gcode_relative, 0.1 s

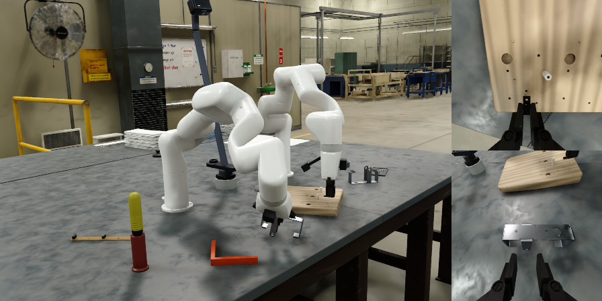R 572 -343 87, -46 56 -69, 86 46 -20, 30. L 543 18 83, -1 0 -100, -44 90 1, 10. Camera 1361 -1286 538, -71 68 -19, 69 72 -4

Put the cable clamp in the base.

T2 G91 G1 X0.1 Y-1.2 Z-5.6 A0.3 B-0.4 C-0.5 S0.0
